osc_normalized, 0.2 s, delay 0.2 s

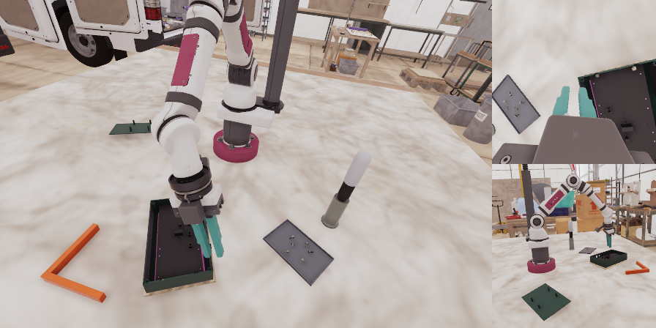R 466 76 844, 17 31 -94, 13 -95 -29, 14. Camera 697 155 1258, -78 -12 -62, -23 97 10

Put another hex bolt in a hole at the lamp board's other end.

[-0.059, 0.132, -0.004, 0.185, 0.208, -0.289, 0.65]
